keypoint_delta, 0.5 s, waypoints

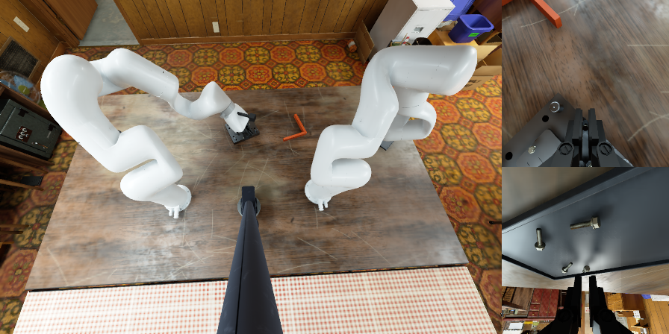R 722 743 490, 54 82 19, -33 0 94, 8. L -12 726 476, 58 78 -23, -37 0 -93, 6. Camera 782, 0 93 36, 100 0 0

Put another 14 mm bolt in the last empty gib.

R499505500502501497499501506 L501503497503499505499499495
